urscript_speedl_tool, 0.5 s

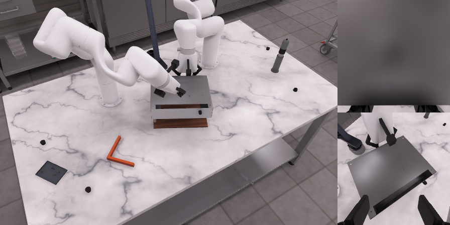R 12 782 825, 29 82 49, 86 0 -51, 89. L 94 923 1056, 0 98 -22, -100 0 -3, 63. Camera 1049, 0 75 66, 100 0 0

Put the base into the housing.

speedl(in_tool([0.000, 0.000, 0.000, 0.00, 0.00, 0.00]), a=5) # right
rq_move(0) # right
speedl(in_tool([0.022, -0.001, 0.005, 0.00, 0.00, 0.00]), a=5) # left
rq_move(102) # left
